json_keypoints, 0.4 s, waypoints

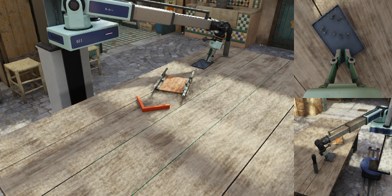R 535 662 25, -15 -30 -94, -89 45 0, 10. Base. Camera 1292 -750 610, -60 63 -50, 73 68 0
{"arm": {"points": [553.3, 698.5, 137.8, 548.7, 655.5, 24.8, 521.6, 669.2, 24.8]}, "base": [0.0, 0.0, 0.000]}

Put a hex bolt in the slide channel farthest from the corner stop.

{"arm": {"points": [546.6, 700.8, 139.9, 554.0, 658.0, 27.0, 524.1, 664.0, 26.9]}, "base": [0.0, -0.1, 0.000]}
